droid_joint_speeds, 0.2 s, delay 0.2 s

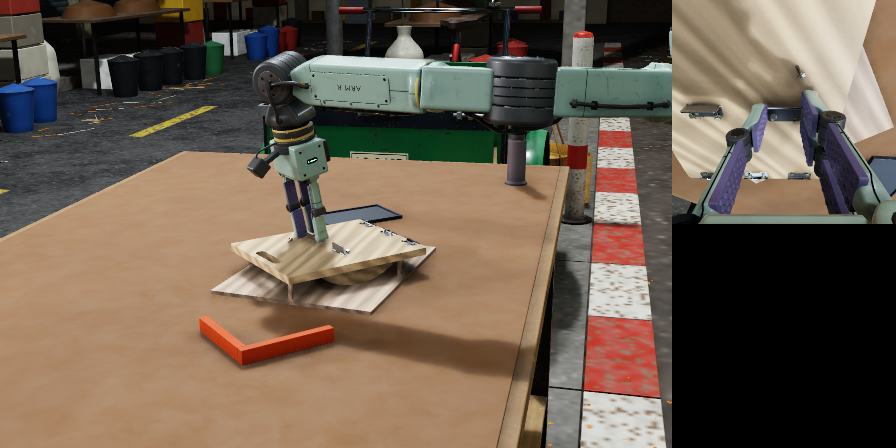R joints -48 95 93 63 74 95 -62, 818 153 64, -13 -14 -98, 74 -68 0, 32. Torso joints 610. Base. Camera 385 1511 483, 27 -92 -28, -96 -27 -2

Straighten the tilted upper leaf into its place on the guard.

[0.00, 0.00, 0.00, 0.00, 0.00, 0.00, 0.00, 0.80, 0.000, 0.000, 0.000, 0.00]
